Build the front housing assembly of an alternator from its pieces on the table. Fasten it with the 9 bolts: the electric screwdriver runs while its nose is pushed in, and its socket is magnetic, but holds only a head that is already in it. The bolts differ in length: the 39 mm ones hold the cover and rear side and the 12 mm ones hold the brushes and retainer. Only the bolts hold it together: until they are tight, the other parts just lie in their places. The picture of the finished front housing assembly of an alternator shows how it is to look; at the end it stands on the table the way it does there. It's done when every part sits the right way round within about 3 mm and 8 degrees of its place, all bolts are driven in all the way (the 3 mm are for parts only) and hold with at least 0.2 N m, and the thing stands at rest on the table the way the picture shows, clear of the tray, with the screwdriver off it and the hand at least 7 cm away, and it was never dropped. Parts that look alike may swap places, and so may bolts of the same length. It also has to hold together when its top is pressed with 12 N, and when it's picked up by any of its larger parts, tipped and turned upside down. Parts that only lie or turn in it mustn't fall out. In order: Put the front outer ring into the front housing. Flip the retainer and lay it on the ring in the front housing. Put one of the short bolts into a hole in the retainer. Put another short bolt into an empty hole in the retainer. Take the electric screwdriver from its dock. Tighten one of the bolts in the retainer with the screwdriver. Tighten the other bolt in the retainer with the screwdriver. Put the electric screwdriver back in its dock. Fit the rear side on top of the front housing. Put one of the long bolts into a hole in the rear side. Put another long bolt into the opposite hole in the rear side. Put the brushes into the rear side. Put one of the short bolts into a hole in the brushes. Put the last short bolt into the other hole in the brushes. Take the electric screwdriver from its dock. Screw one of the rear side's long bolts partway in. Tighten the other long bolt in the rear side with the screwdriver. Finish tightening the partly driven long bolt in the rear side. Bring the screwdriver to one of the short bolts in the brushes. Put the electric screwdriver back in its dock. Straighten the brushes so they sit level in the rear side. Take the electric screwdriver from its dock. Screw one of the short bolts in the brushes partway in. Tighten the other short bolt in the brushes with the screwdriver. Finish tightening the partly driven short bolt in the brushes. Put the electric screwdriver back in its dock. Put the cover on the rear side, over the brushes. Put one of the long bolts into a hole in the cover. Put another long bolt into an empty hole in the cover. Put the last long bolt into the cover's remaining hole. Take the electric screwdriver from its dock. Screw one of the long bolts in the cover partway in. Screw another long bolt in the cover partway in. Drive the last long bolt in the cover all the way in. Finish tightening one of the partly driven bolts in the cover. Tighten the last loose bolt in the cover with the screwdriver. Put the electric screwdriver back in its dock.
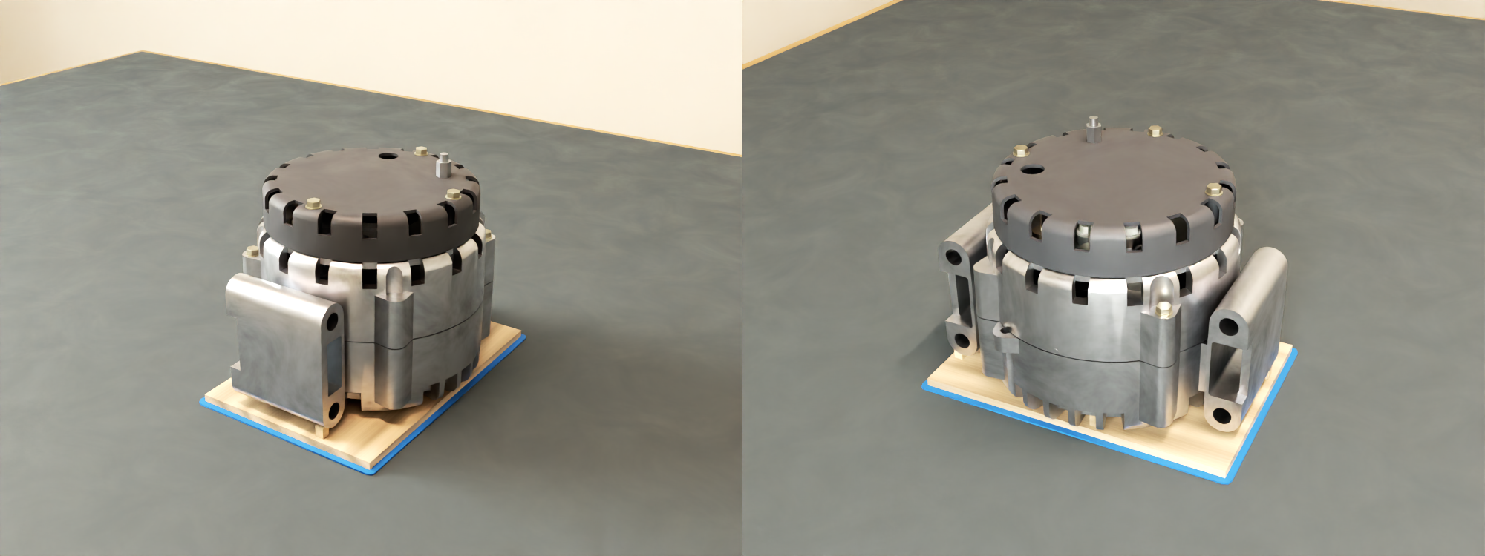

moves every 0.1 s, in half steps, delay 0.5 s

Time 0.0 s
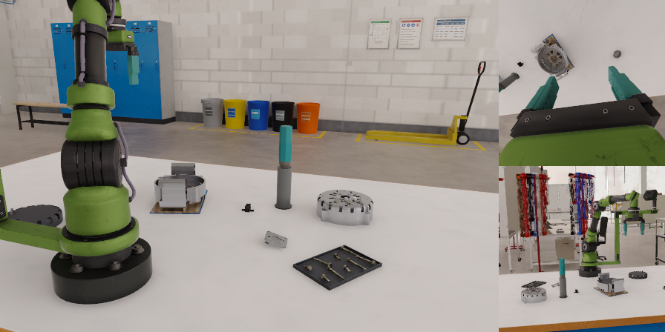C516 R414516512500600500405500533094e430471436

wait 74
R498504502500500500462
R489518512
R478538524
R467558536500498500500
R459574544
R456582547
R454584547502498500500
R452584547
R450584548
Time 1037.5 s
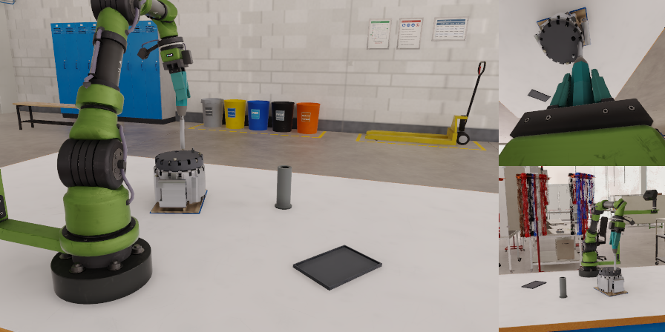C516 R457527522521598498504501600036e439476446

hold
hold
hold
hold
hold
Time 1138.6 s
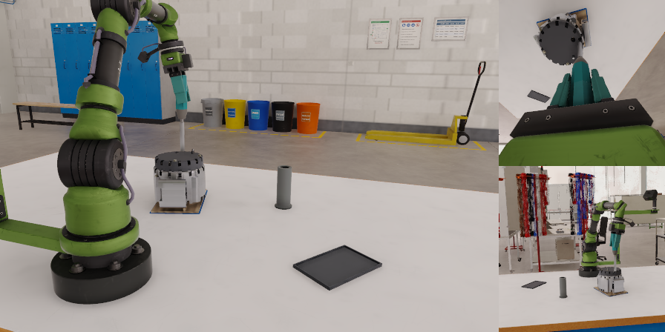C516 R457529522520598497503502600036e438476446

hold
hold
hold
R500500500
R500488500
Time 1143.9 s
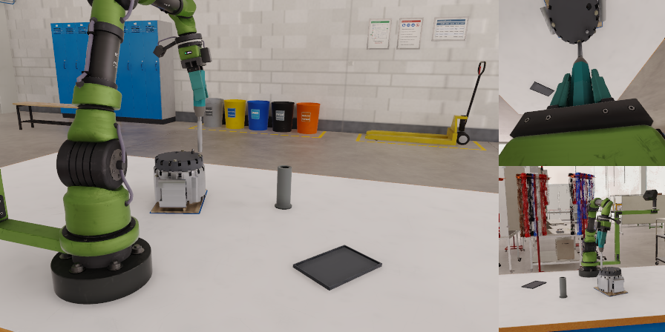C516 R471525508521598497504502600036e441470434

hold
hold
hold
R500502500
R500504500
R498504500
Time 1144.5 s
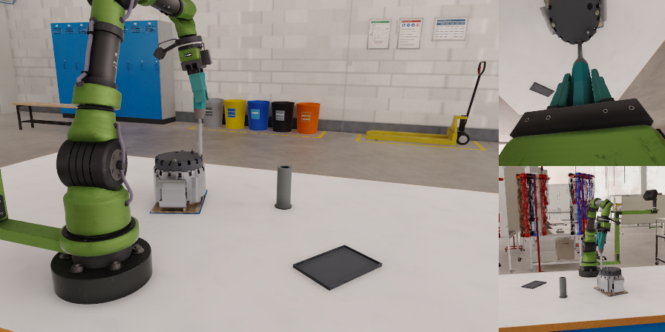C516 R471527508521598497504502600036e441470434

R498502500
R498504500
R500506500
R500508500
R498510500
R498510502
R500510502
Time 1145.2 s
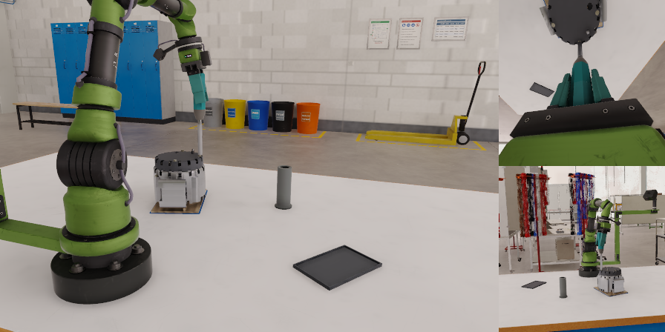C516 R471527508521598497504502600036e441470434

R502512500
R502510500
R502512500
hold
R502510500
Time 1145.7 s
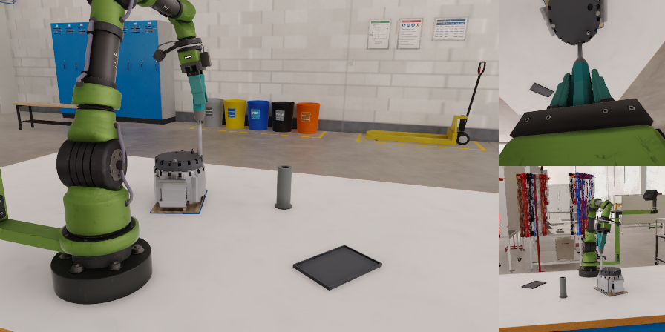C516 R471528508521598497504502600036e441470434

hold
hold
hold
hold
hold
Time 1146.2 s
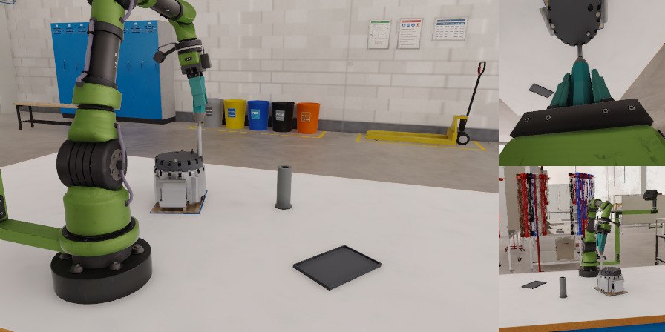C516 R471529508520598497503502600036e441470434

hold
hold
hold
hold
hold
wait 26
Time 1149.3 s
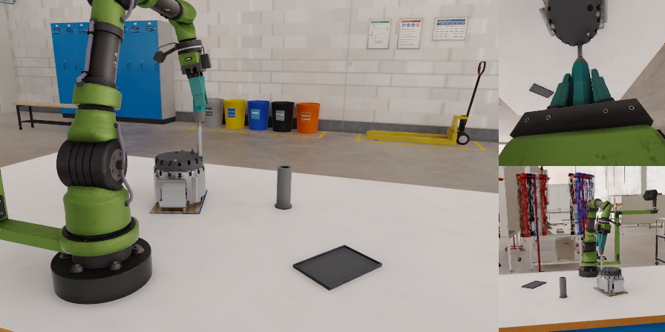C516 R471529508520598497503502600036e441470434

hold
R500502500
R500490498
R502478498
R504466499
R524468495500496500500
R553488492500492500500
R580502490500488500500
R597508487502486500500
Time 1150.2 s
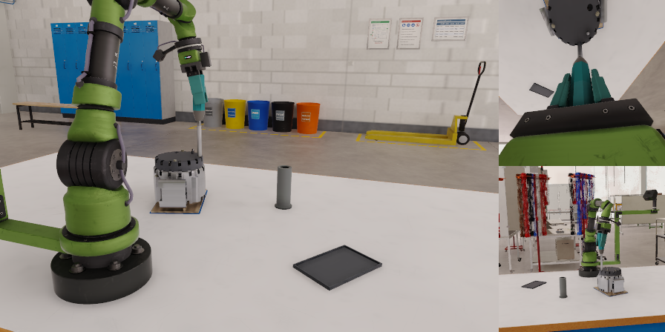C516 R471528508520598497504502600036e441470434

R604508485502484498500
R604508483502484498500
R604508485502484500500e543512510
R606506485500484500500
R602506486500484500500
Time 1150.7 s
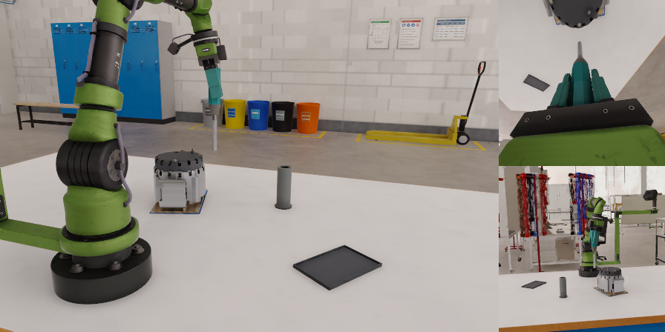C516 R484524506520598499497502600036e444471434

R595508487502486498500
R579512487502488498500
R556522488500492500500
R532532493500494500500
R513540499
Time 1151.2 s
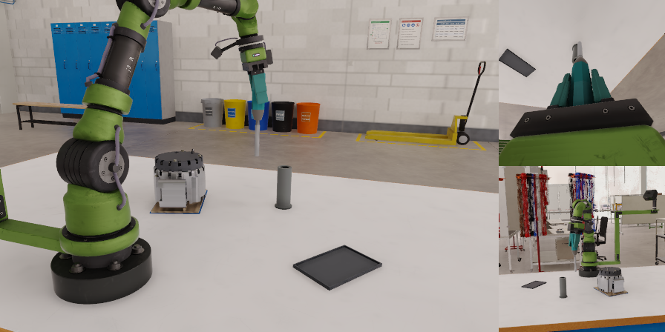C516 R513527502520598503481501598036e454473437

R502548500
R500554500
R500560500
R498566500
R497564497
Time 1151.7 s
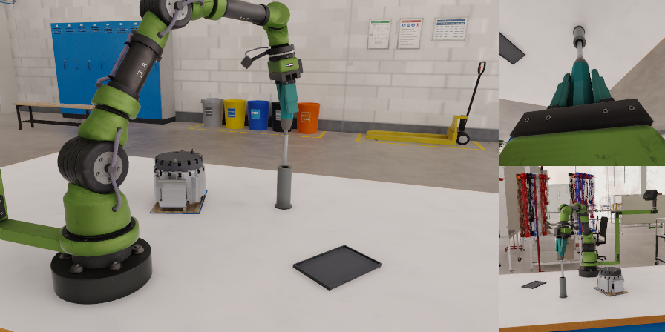C516 R529533499519598506473500596036e463478440

R496558499
R498546502
R498528502
R500514500
R500510500
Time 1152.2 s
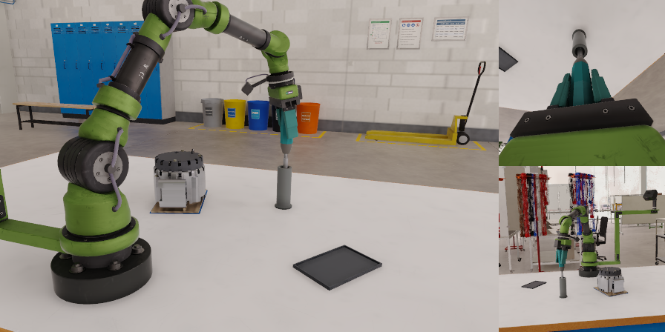C516 R529550499520598506473500596036e464479441

R498508500
R500504500
hold
hold
hold
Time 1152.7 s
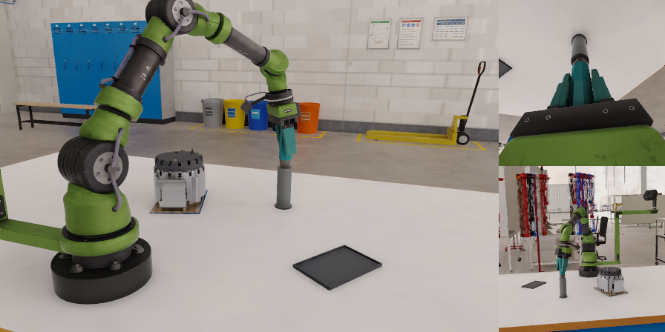C516 R529559499519598505473500596036e465480443

R500504500500500500518
hold
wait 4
R500496500
R496480499
R492458500
